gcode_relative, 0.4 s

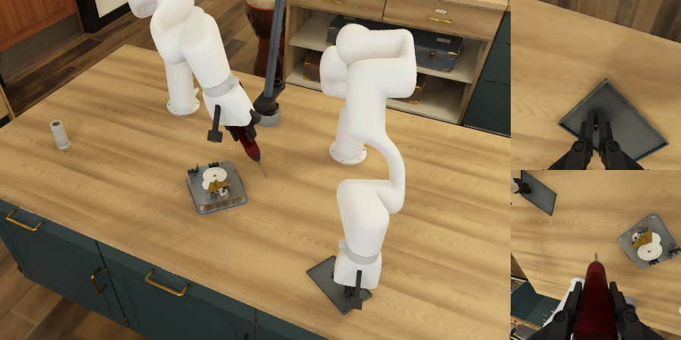R 458 131 1064, -23 25 -94, 0 -97 -26, 36. L 594 494 792, 0 0 -100, 24 -97 0, 6. Camera 1240 533 1739, -67 -31 -68, -43 90 0

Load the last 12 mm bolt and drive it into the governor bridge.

T1 G91 G1 X0.0 Y0.0 Z0.0 A0.0 B0.0 C0.0 S20.3
T2 G91 G1 X0.1 Y-0.2 Z-1.5 A0.0 B0.0 C0.0 S21.2
